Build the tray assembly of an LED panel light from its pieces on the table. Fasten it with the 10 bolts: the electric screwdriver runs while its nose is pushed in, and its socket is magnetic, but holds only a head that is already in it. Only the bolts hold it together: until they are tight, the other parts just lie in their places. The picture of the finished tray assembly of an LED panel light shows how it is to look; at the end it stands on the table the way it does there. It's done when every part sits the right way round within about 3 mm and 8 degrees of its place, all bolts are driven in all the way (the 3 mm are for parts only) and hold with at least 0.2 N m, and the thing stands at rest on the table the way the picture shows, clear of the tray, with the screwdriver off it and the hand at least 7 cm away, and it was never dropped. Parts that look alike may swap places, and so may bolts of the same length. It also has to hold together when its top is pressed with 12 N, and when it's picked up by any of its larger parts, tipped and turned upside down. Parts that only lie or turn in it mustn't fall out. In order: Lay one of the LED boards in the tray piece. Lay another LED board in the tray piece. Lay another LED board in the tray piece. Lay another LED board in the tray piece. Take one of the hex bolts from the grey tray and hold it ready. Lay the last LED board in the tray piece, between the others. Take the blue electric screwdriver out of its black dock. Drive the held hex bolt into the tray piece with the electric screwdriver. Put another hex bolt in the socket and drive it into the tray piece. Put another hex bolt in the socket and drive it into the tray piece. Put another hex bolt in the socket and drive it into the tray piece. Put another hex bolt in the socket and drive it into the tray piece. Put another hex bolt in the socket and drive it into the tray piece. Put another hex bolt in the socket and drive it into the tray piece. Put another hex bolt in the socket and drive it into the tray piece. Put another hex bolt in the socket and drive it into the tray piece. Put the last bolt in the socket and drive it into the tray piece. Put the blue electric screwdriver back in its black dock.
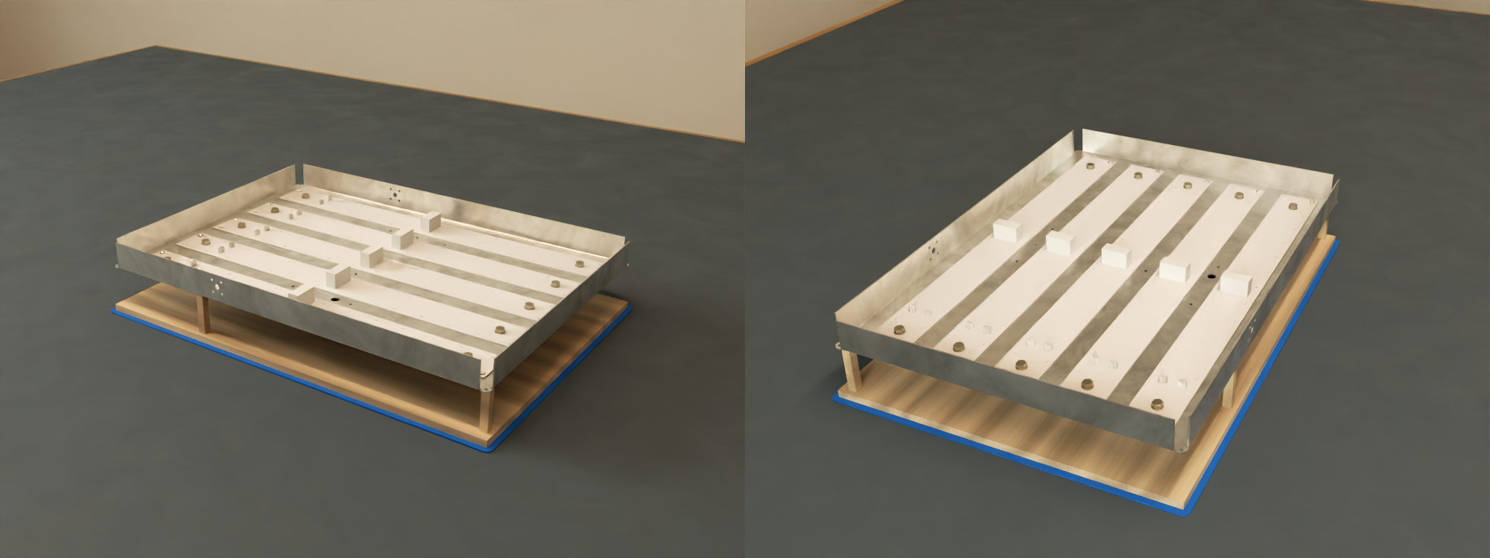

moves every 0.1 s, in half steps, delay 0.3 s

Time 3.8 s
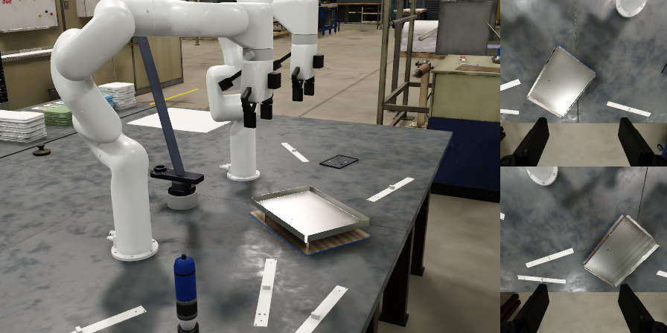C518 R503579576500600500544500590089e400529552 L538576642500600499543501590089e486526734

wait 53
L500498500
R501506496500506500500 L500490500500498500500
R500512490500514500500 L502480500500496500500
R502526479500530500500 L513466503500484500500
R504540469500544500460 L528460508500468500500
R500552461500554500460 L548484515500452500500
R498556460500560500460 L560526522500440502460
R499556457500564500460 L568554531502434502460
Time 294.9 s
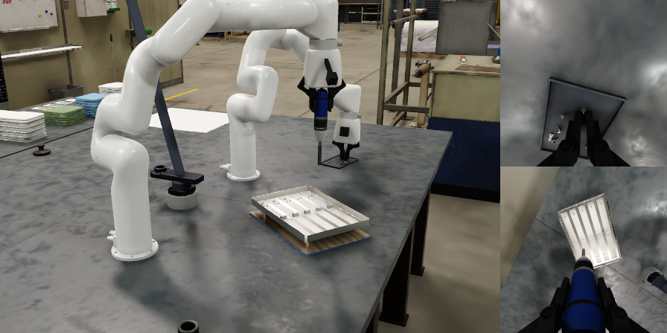C518 R547577614500600500401500485038e446532589 L592662760492599492591504459008e518534743

hold
hold
hold
L500502500
hold
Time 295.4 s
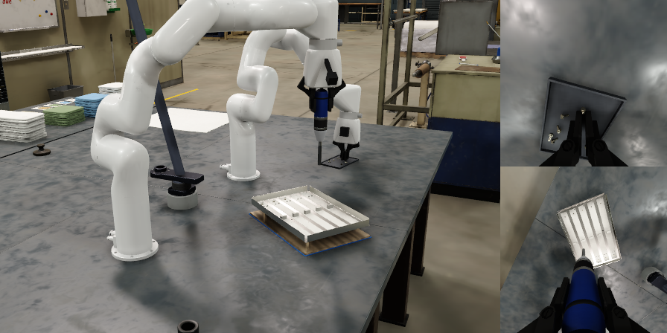C518 R547577614500600500401500485038e446532589 L592662760492599492591504459002e518534743

hold
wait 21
L500500500500502500500
L500490500502504500500
L497476496502510500500
L496460482504524497500
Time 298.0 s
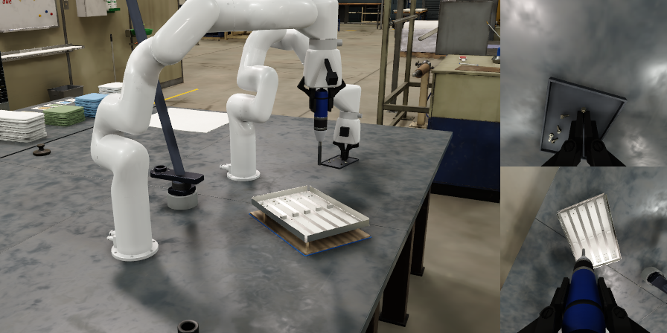C518 R547577614500600500401500485038e446532589 L592662760492599492591504458002e518534743

L488456462505538497500
L483462436505552495500
R500496500 L477472419505560495500
L474484413503562495500
L476488411503564495500
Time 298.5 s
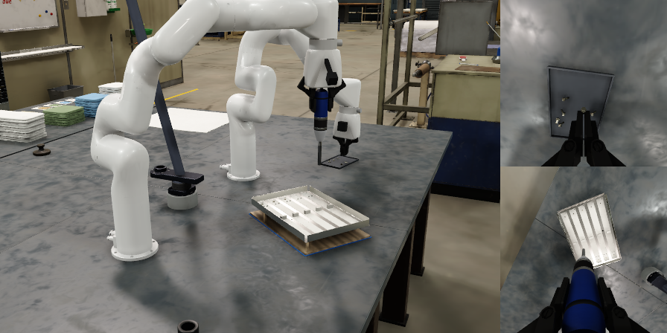C518 R547577614500600500401500485038e446532589 L590653753494600498577503436002e511529734

L476492415501564494500
L476492413501564494500
L477488417500562492500
L478486411500564490500
L474486413498564488500
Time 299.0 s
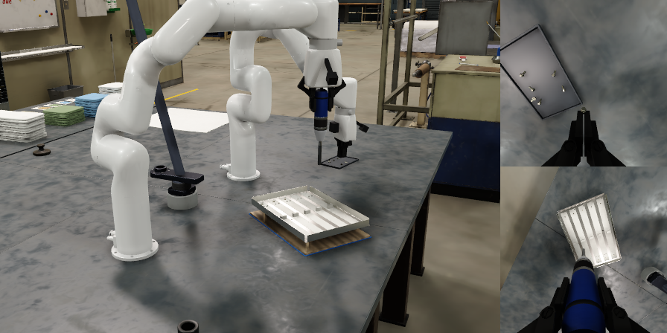C518 R547577614500600500401500485038e446532589 L584650730499600502530502405002e501525719

L472490412497564486500
L476490413494562483500e439504470
L481488416492560481500
L481484416490560480500
L479484417488562480500
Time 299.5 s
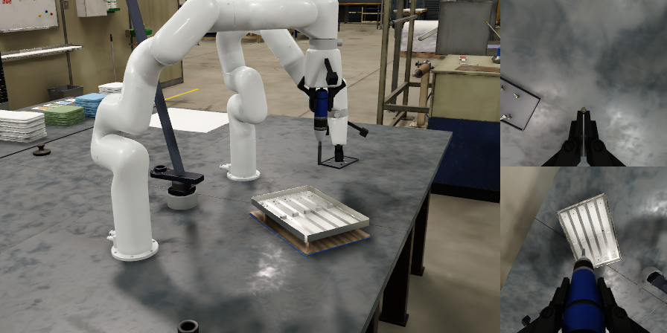C518 R547577614500600500401500485038e446532589 L577647707511599499473502404002e486525708

L477484417484560481500
L476486415480558482500
L478484413476560482500
L479486417474558485500
L482484420473558487500
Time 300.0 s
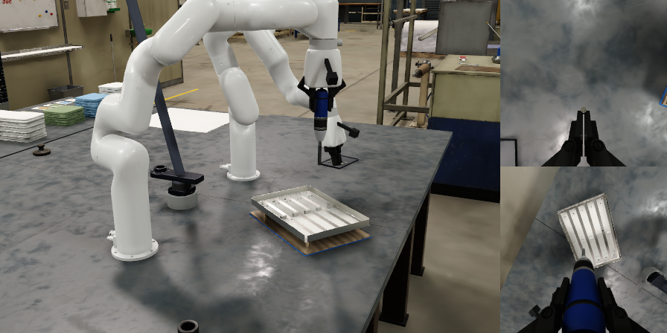C518 R547577614500600500401500485038e446532589 L572642685523595477428501431002e475526712

L482486420471558488500
L480486422467558490500
L479486427466556495500
L479484427465556499500
L478482423464556501500
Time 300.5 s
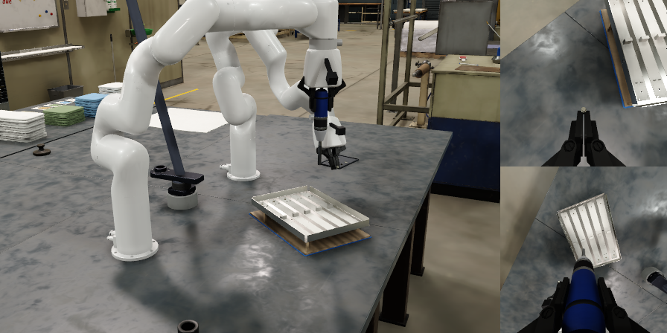C518 R547577614500600500401500485038e446532589 L566639665514583446403501476002e480525719

L476482423464556505500
L474482424463556508500
L473484426464556512500
L475486430466554515500
L478486435469552519500
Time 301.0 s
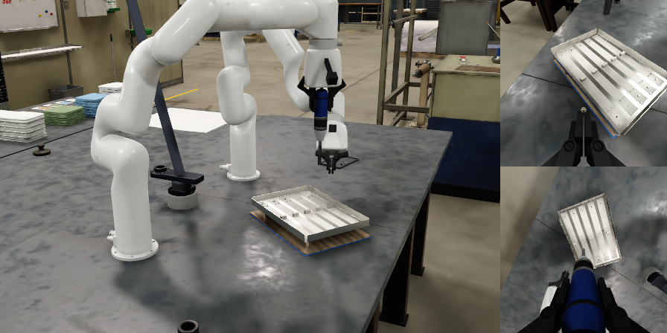C518 R547577614500600500401500485038e446532589 L560635645481562424403501525002e498525715

L482490444475546517500e603540475
L488494462482532514500
L493496477490520510500
L498498492495508505500
hold
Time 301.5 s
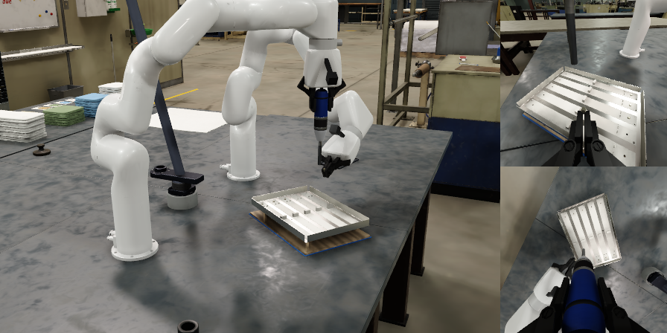C518 R547577614500600500401500485038e446532589 L554631629443539427421500562002e522533708

hold
hold
L500500500500502500500
hold
hold
hold
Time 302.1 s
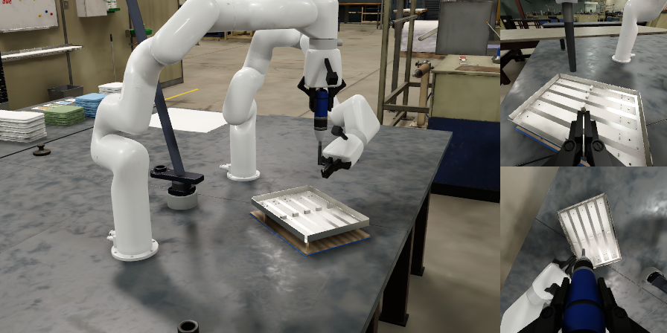C518 R547577614500600500401500485038e446532589 L554631628440536428424500564002e525534708

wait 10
R503498505
R505500513
R510504529
R516506540
R519512545
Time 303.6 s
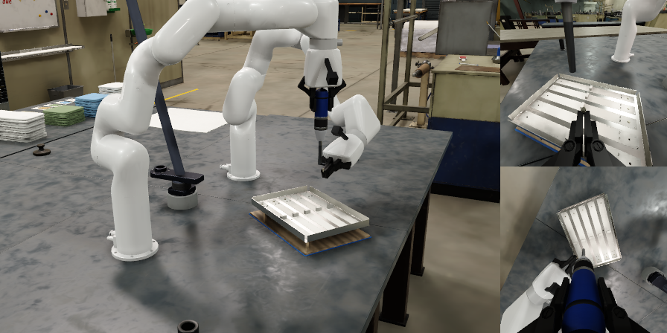C518 R548577615500600500401500485038e447533590 L554631628439536429424500565002e525534708

R521518541
R513520526
R502518512
R498508500
L502498500
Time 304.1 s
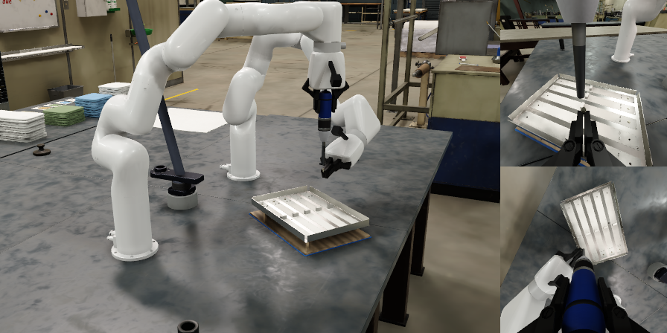C518 R552581625500600500401500485038e453538595 L554631628439536429424500565002e525534707

R500496500
hold
hold
hold
hold
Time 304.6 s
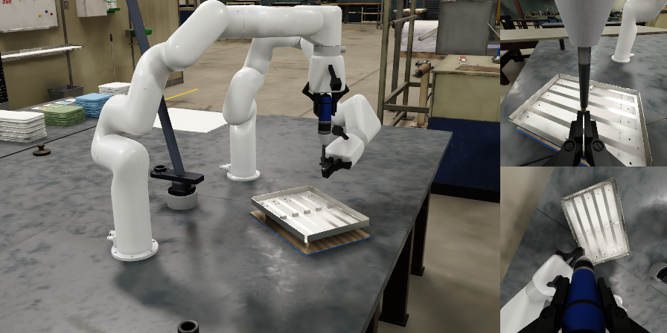C518 R552582625500600500401500485038e452537595 L554631628439536429424500565002e525534708

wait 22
R500498502
R502498502
R502498502
R502498502
hold
hold
hold
hold
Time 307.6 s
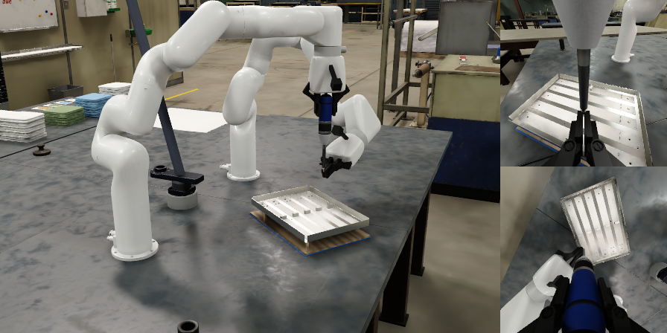C518 R552583625500600500401500485038e452538595 L554631628439536429424500565002e525534708

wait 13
R500500498
R499504496
R499504496
hold
R498500500500498500500
R498502500500496500500
